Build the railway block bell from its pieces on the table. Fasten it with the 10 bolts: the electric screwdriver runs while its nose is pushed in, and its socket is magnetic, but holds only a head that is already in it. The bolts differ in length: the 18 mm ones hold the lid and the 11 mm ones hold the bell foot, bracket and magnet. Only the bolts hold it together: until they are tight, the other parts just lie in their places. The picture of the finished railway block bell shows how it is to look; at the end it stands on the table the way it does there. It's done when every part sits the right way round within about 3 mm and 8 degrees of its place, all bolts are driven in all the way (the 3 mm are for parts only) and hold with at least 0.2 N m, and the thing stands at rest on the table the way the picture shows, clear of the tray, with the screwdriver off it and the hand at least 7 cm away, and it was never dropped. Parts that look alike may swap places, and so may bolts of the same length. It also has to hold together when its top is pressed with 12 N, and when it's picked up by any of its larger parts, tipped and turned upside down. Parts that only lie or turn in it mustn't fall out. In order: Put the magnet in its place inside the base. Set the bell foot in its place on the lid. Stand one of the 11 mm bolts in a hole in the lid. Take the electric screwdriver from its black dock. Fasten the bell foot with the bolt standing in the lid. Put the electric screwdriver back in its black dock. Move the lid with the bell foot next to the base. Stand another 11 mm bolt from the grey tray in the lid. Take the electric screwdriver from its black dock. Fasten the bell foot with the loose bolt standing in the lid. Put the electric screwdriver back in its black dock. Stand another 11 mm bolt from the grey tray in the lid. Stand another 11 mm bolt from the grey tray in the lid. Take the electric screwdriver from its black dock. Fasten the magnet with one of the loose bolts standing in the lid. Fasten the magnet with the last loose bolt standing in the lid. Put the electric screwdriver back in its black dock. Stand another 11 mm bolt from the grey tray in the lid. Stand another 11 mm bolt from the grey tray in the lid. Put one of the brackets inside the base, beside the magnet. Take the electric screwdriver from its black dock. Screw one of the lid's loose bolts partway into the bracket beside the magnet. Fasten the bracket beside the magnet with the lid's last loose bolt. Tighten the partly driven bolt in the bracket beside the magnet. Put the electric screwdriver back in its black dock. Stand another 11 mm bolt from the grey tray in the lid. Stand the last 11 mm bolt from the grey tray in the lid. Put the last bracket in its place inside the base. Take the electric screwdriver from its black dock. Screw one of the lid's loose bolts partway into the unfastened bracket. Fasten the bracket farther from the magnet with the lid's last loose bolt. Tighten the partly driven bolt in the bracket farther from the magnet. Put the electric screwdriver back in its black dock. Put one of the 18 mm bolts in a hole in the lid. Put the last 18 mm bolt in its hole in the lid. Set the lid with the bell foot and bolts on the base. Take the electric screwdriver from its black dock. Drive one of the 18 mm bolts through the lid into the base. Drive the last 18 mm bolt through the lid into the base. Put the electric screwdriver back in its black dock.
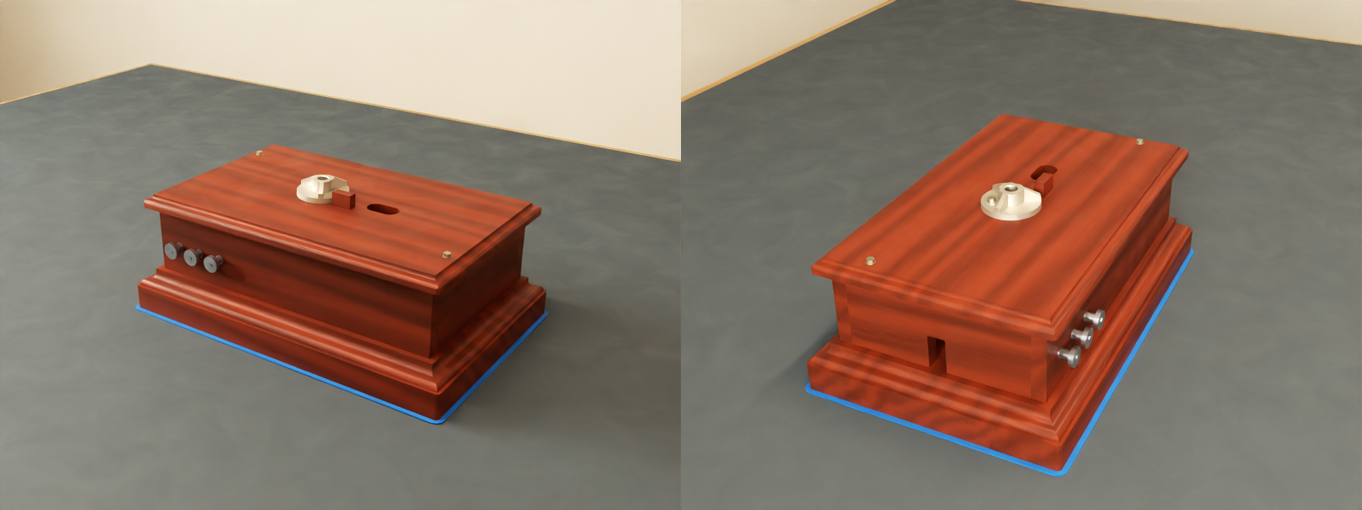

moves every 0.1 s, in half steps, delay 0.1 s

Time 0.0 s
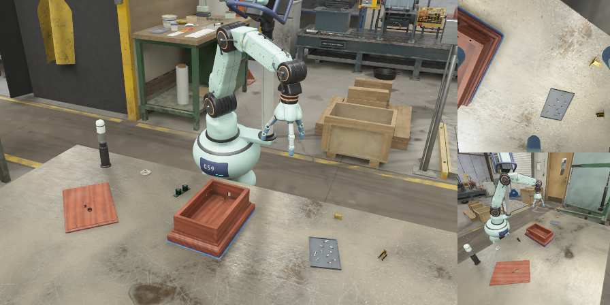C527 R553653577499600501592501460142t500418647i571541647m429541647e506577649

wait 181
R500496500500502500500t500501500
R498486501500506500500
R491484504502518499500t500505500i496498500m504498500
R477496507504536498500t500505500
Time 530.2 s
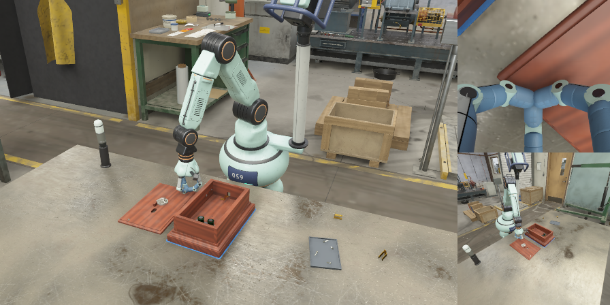C527 R462723604500600501400500504000t500493631i507503631m494503631e493583630

hold
hold
hold
Ri498498500
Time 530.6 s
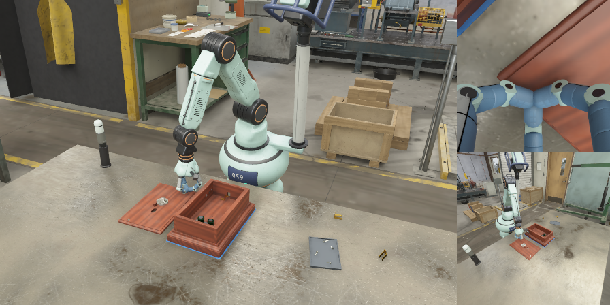C527 R462723604500600501400500504000t500493631i507503631m494503631e493583630

hold
Rt500503498
hold
hold
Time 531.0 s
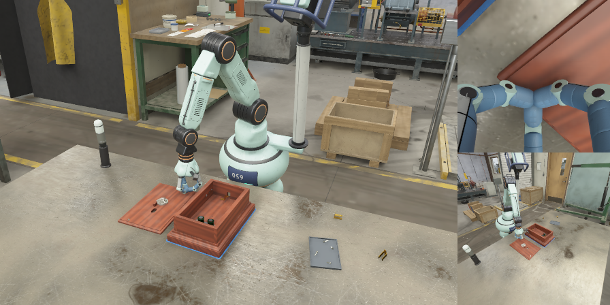C527 R462723604500600501400500504000t500493631i507503631m494503631e493583630

hold
hold
hold
hold
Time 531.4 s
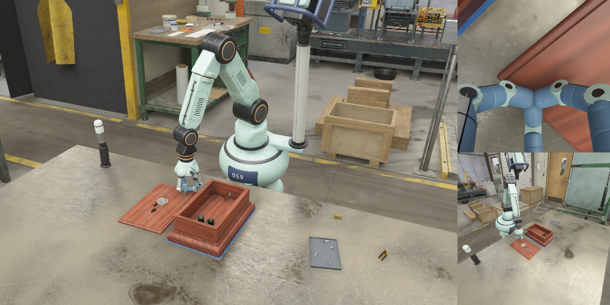C527 R462723604500600501400500504000t500493631i506503631m494503631e493583630

hold
hold
hold
hold
hold
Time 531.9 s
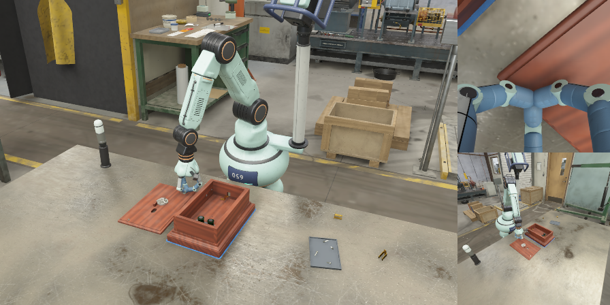C527 R462723604500600501400500504000t500493631i506503631m494503631e493583630

Ri499499500
hold
hold
Rm501498499
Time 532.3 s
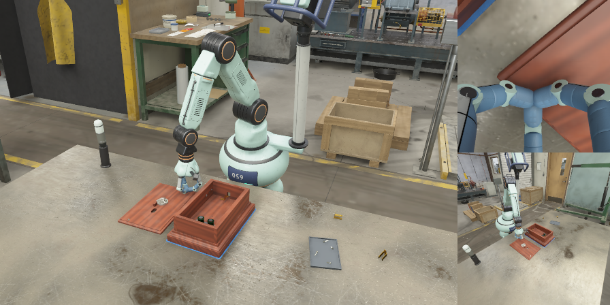C527 R462723604500600501400500504000t500493631i507503631m494503631e493583630

hold
hold
hold
hold
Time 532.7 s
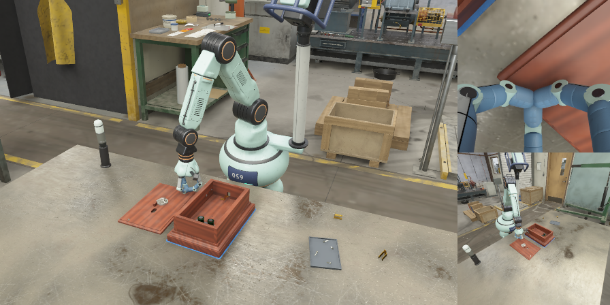C527 R462723604500600501400500504000t500493631i506503631m494503631e493583630

hold
hold
Rm502497499
Rt500504497
Rt500503498
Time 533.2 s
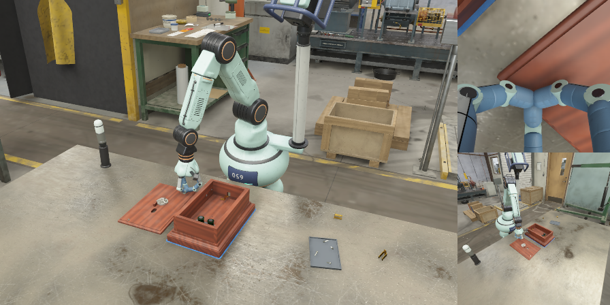C527 R462723604500600501400500504000t500493631i506503631m494503631e493583630

Rt500504497
Rt500503498
hold
Rt500504497
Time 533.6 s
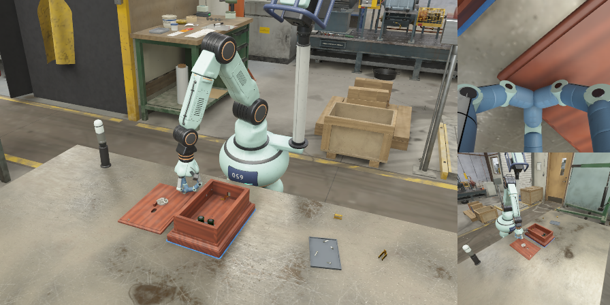C527 R462723604500600501400500504000t500493631i506503631m494503631e493583630

hold
Rt500503498
Rt500504497
Rt500503498
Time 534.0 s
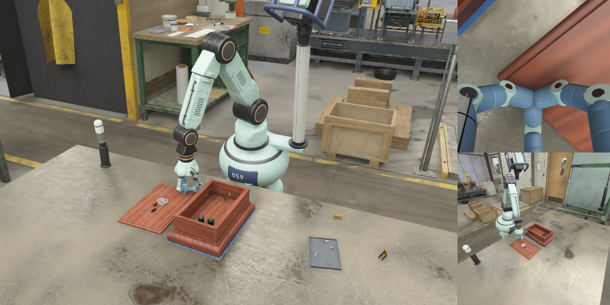C527 R462723604500600501400500504000t500493631i506503631m494503631e493583630

Ri499500500
Rt500504497
hold
Rt500503498
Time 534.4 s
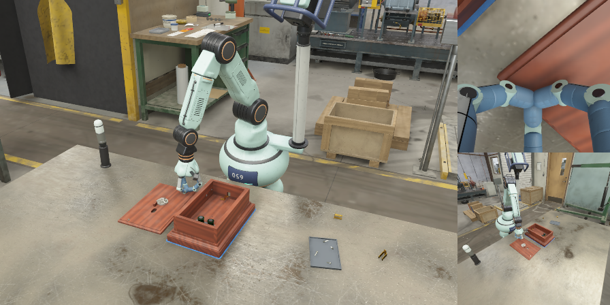C527 R462723604500600501400500504000t500493631i507503631m494503631e493583630

hold
R500500500
R500496500t500504497
R500492500
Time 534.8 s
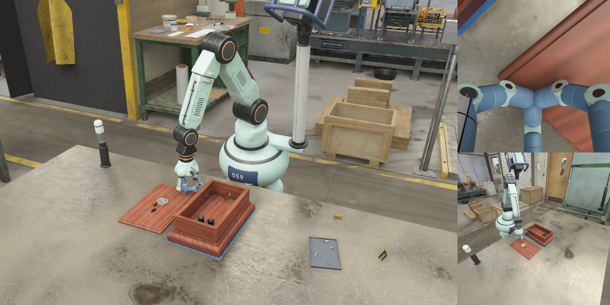C527 R462723604501600501400500504000t500493632i507504631m494502631e493583630

R500488500
R500484500i498498499m503498498
R500482500i498499500m502499499
R501480502
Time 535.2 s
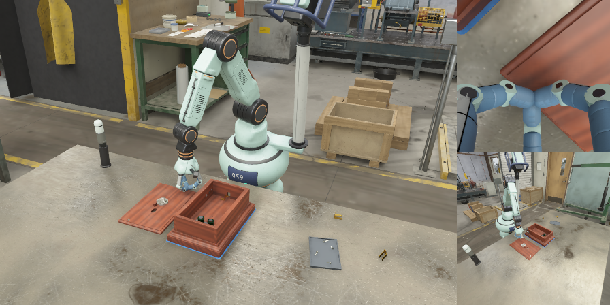C527 R462719604500600501400500504000t500493632i507504632m493502631e495581632

R501482502
Ri498498499
hold
hold
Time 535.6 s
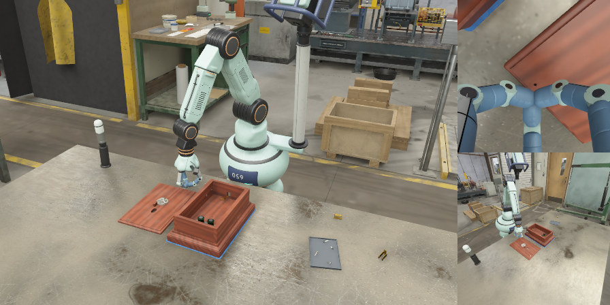C527 R462717604500600501400500504000t500493632i507504632m493502632e496580633

hold
R500498500
hold
hold
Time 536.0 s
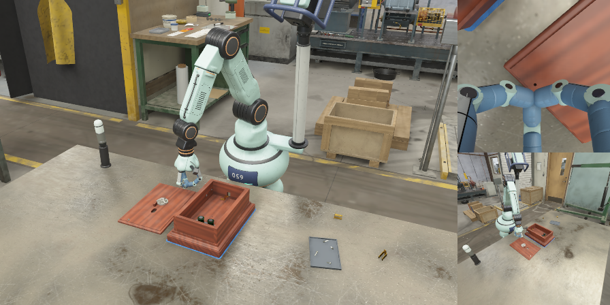C527 R462717604500600501400500504000t500493632i507504632m493502632e496580633

hold
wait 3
Rm502500499
hold
hold
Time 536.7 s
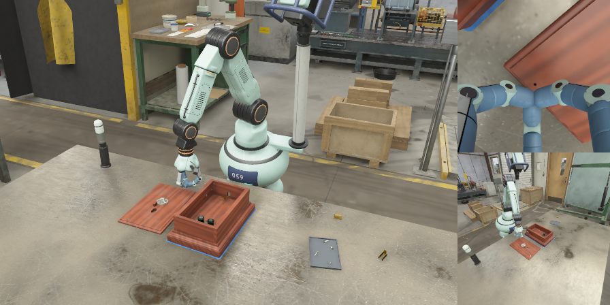C527 R462717604501600501400500504000t500493632i507504632m493502631e496580633

hold
hold
hold
hold
hold
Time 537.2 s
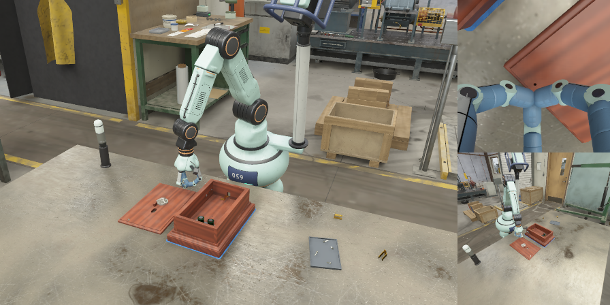C527 R462717604501600501400500504000t500493632i507504632m493502631e496580633

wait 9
Rm502500500
hold
hold
hold
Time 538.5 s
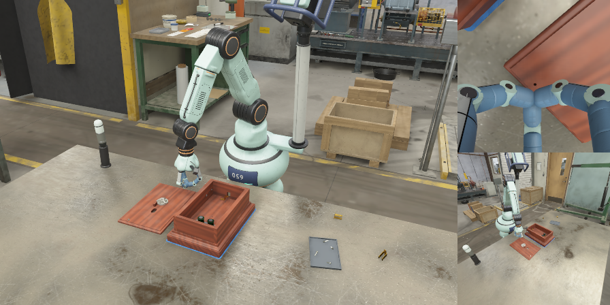C527 R462717604501600501400500504000t500493632i507504632m493502632e496580633

R500494500
R502478499500496500500i498498498
R506460495500492500500
R518444487500490500500
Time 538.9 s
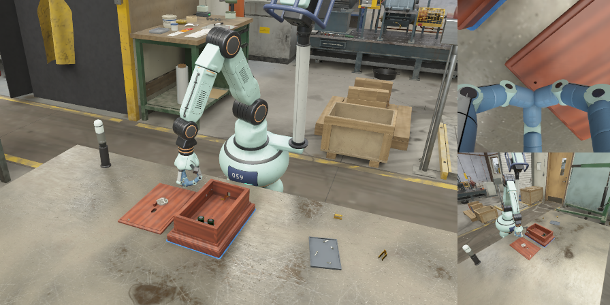C527 R463713604500600501400500502000t500493632i507503632m493502632e499577636

R532436475500486500500
R548438462500482500500
R560448454499482498500
R570456447499480498500
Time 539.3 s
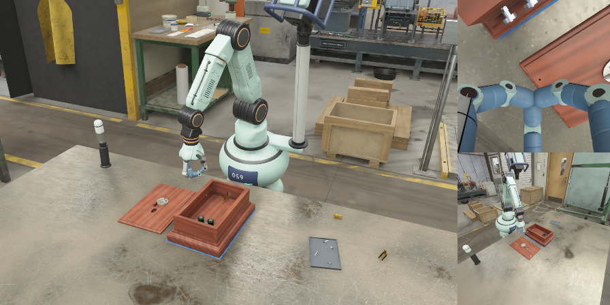C527 R471700598500600501400500491000t500493632i507503631m493502632e509572642

R575466444499480498500
R578476445501480497500
R581482443501480497500
R582484441499480498500t500503497i497498499
